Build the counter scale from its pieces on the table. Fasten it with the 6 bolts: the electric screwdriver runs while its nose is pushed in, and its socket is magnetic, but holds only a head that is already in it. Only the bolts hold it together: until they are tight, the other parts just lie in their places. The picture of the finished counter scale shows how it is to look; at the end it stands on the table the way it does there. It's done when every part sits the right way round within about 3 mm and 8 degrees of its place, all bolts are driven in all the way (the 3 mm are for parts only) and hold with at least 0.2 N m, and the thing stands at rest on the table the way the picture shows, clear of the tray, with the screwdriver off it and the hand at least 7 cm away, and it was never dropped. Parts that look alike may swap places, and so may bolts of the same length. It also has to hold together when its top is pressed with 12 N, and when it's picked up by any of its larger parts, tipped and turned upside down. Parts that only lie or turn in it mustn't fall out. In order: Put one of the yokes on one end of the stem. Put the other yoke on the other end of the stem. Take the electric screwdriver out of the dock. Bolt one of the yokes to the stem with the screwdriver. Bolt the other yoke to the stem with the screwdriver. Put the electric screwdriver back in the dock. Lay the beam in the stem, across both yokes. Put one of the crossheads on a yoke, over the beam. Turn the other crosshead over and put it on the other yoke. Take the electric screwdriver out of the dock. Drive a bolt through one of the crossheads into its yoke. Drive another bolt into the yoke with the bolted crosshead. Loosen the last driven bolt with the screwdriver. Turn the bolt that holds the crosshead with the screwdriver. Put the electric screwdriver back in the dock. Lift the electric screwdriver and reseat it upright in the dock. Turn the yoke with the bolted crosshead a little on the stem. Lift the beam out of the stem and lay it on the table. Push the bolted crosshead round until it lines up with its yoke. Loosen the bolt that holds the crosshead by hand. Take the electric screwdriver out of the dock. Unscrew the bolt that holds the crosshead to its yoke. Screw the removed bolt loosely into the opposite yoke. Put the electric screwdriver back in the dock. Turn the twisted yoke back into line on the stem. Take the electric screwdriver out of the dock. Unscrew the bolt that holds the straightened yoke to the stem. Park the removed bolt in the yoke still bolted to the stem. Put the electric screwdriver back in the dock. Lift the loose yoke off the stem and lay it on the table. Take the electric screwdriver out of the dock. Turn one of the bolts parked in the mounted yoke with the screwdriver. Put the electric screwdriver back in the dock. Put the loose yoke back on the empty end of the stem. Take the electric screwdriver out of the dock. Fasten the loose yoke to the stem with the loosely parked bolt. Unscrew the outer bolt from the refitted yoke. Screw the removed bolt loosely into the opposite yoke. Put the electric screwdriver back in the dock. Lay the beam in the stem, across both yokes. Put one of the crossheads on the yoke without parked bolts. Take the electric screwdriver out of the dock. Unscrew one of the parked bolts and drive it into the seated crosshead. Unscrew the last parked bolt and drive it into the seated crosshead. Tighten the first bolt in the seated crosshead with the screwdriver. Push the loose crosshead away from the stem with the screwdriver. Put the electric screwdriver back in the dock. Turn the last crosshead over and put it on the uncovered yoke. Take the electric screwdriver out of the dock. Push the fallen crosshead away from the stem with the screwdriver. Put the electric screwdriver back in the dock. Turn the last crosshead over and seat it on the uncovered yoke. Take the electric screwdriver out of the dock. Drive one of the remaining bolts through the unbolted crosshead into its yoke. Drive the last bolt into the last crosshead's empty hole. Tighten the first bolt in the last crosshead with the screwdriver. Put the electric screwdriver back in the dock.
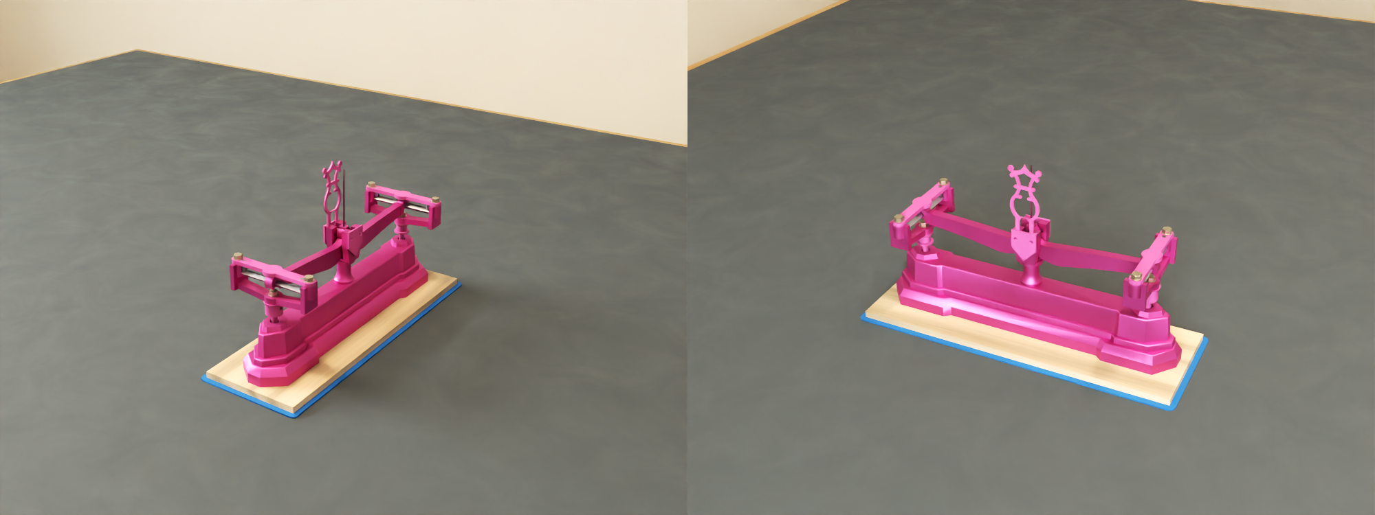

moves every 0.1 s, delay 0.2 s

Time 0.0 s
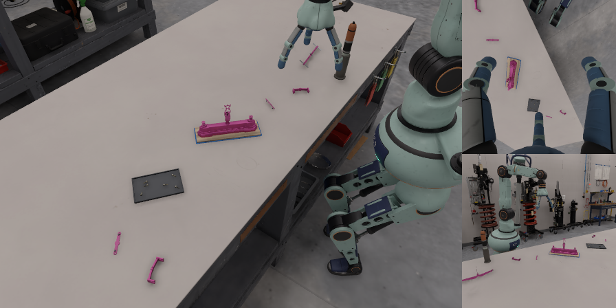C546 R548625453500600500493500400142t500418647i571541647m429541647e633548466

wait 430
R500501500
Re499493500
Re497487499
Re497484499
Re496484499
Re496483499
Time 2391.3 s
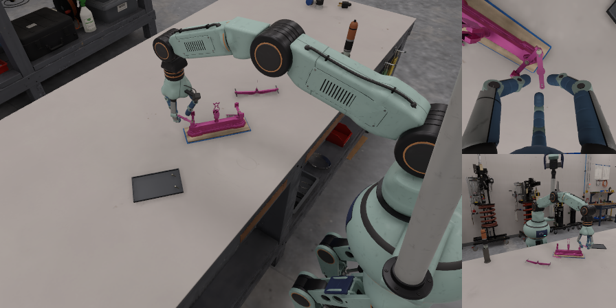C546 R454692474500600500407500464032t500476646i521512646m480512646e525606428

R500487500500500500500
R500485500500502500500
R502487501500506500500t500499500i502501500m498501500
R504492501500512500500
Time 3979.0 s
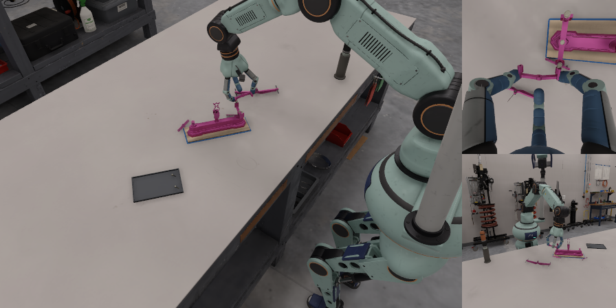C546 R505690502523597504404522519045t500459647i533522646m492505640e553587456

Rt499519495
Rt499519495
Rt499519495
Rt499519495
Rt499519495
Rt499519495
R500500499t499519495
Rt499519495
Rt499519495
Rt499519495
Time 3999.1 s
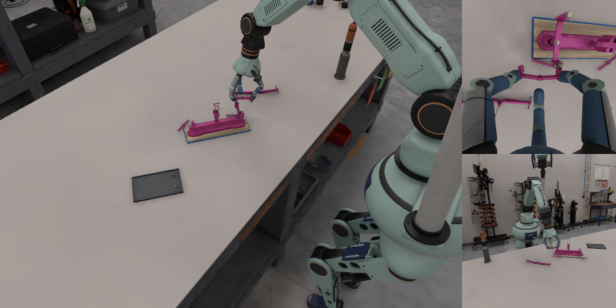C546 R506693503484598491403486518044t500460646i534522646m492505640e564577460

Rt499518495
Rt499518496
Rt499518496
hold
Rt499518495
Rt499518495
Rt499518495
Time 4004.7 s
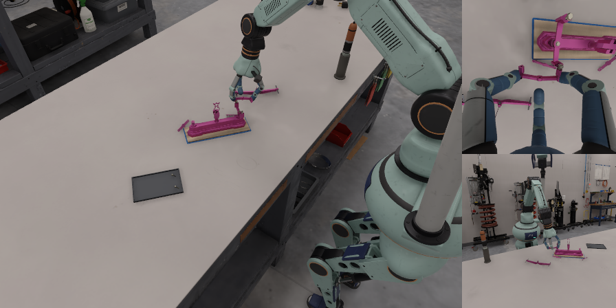C546 R506693502484598491403486518043t500460646i532523646m492505640e564577460

R500500500500500501500t499518495
R500500500499500501500t499518495i486477493
R500501500499500502500t499518495
R500501499499500503500t499518495
R500501499499500503500t499518495
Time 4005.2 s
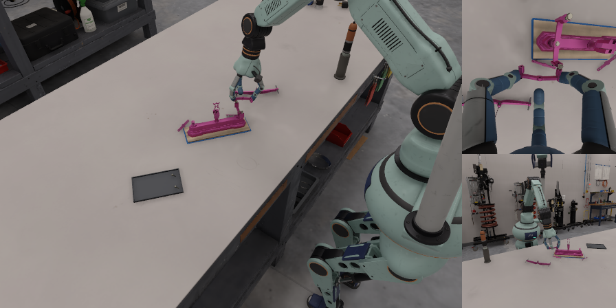C546 R506693502482598490403484518043t500460646i532523646m492505640e565577460

Rt499518495
Rt499518495i487477493
Rt499518495
Rt499518495
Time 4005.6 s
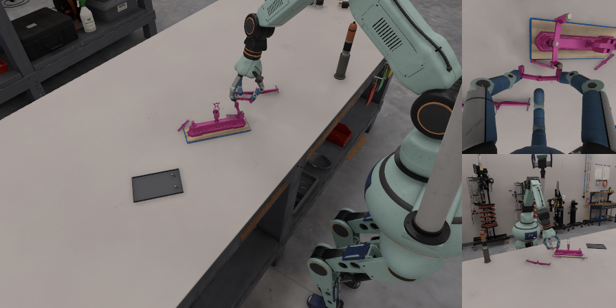C546 R506693502479597489403481519043t500460646i532523646m492505640e565577461

Rt499518495
Rt499518495
Rt499518495
Rt499518495
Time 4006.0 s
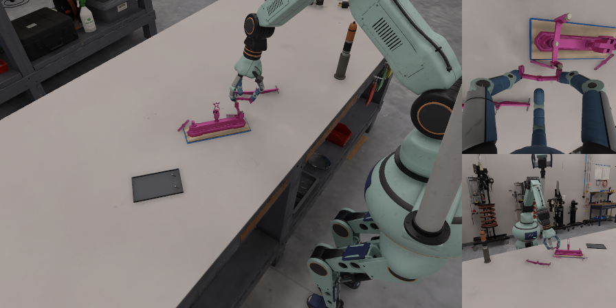C546 R506693502479597489403482519043t500460646i532523646m492505640e565577461

Rt499518495
Rt499518495
R501500500500500501500t499518495
Rt499518495
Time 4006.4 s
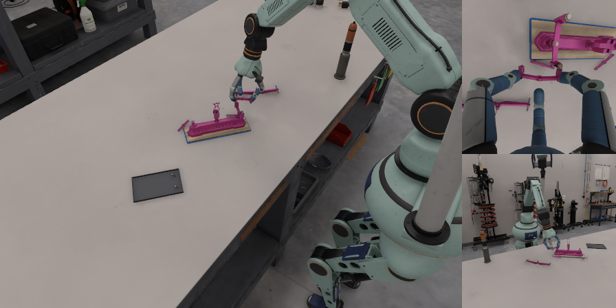C546 R506693502479597489403482519043t500460646i532523646m492505640e565577461

R501500500500500501500t499518495
R500501500499500502500t499518495i488477493
R500501500499500503500t499518495
R500501500499499503500t499518495
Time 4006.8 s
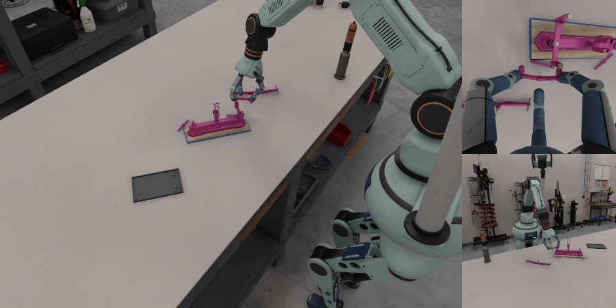C546 R506694502477597489404479519043t500460646i532522646m492505640e566576461

Rt499518495
Rt499518495
Rt499518495
Rt499518495
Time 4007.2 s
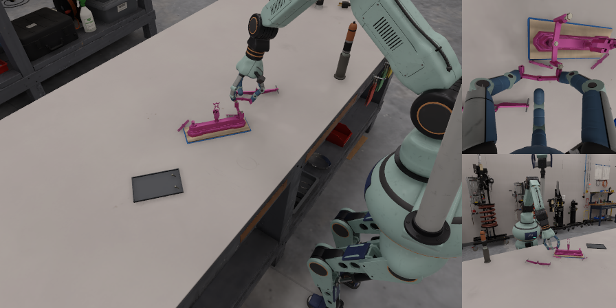C546 R506694502474596487404477519043t500460646i532522646m492505640e566576462

Rt499518495i488477493
Rt499518495
Rt499518495
Rt499518495
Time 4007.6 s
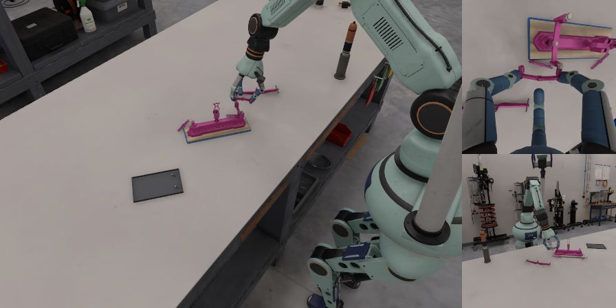C546 R506694502474596487405477519043t500460646i532522646m492505640e566576462

Rt499518495
Rt499518495
Rt499518495
R500501500500500501500t499518495
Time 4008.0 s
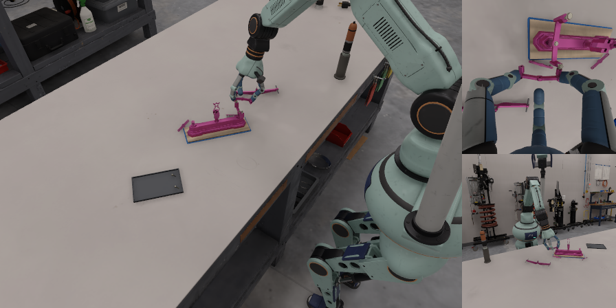C546 R506694502474596487405477519043t500460646i532522646m492505640e566576462

Rt499518495
R501501500500500502500t499518495
R501501500499500503500t499518495
Rt499518495
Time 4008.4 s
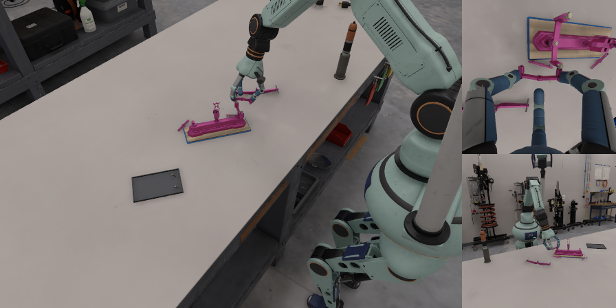C546 R506694502473595487405475519043t500460646i533522646m492505640e567576462

R500501499499500502500t499518495
Rt499518495
Rt499518495
Rt499518495
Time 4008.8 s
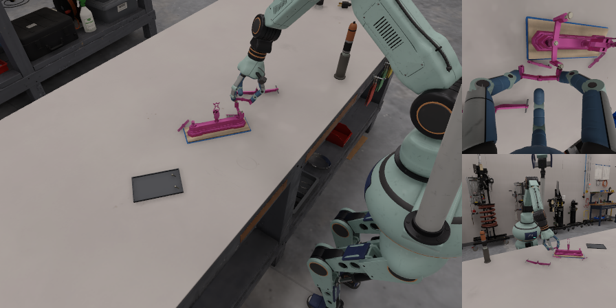C546 R506694502470594486406473520043t500460646i533522646m492505640e567576462

Rt499518495
Rt499518495
Rt499518495
Rt499518495
Rt499518495
Rt499518495
Rt499518495
Rt499518495
R500500500500500501500t499518495
R500500500500500502500t499518495
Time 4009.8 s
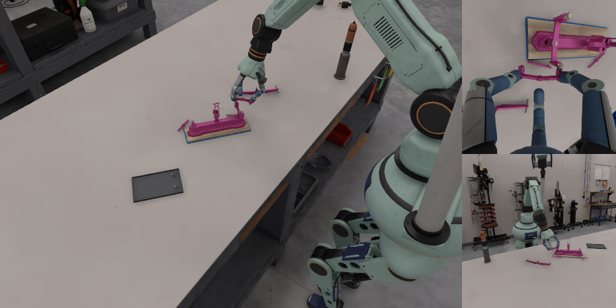C546 R506694502470594486406473520043t500460646i533522646m492505640e567576463

R500501499500499502500t499518495
R500502499499499503500t499518495
Rt499518495
R501501500499500502500t499518495
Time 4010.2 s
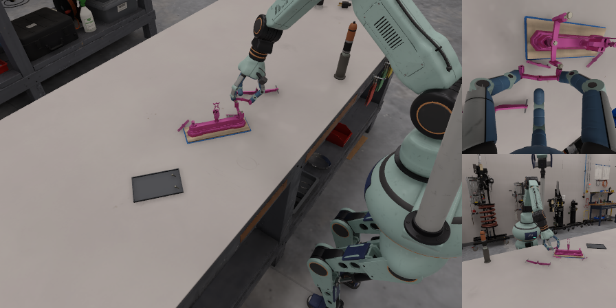C546 R506694502467593486407470519043t500460646i533522646m492505640e568576463

Rt499517495
R501500499500500500500t499517495
Rt499517495
Rt499517495
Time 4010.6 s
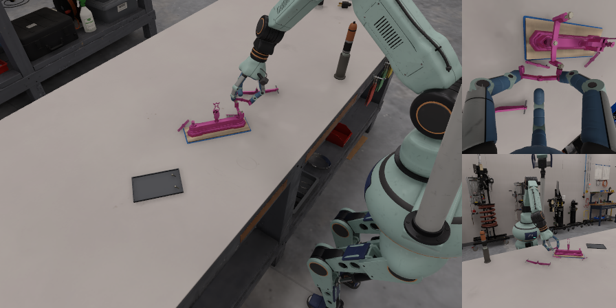C546 R506695502465592484407468520043t500461646i533522646m492505640e568577464

Rt499517495
Rt499516496
Rt499516496
Rt499516496
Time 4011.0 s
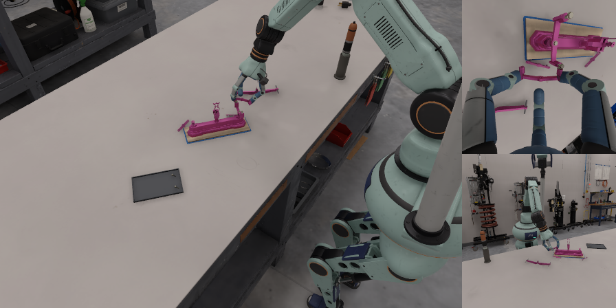C546 R506695502465592485407468520042t500461646i533522646m492505640e568576464

Rt499516496
Rt499516496
Rt499516496
Rt499517496
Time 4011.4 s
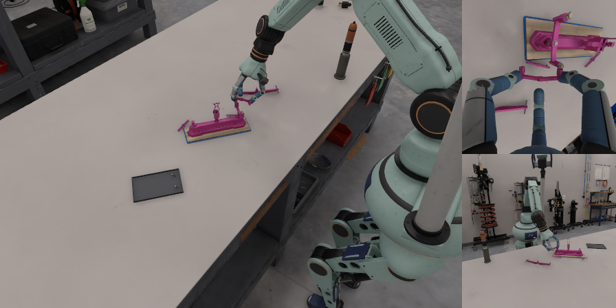C546 R506695502465592485407468520042t500461646i532522646m492505640e568576464

Rt499517496
Rt499517495
Rt499517495
Rt499517495
Rt499517495
Rt499517495
Rt499517495
